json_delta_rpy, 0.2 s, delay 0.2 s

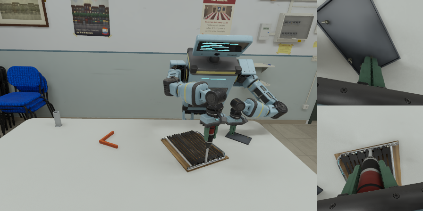R 650 -136 178, 0 0 -100, 42 -91 0, 37. L 337 121 15, 0 -1 -100, 13 -99 1, 2. Base. Camera 1411 -408 654, -92 2 -38, 1 100 2

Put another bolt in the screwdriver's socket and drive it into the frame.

{"right": {"position": {"x": 0.1, "y": -0.1, "z": 3.2}, "grip": 0.24}, "left": {"grip": 0.03}}
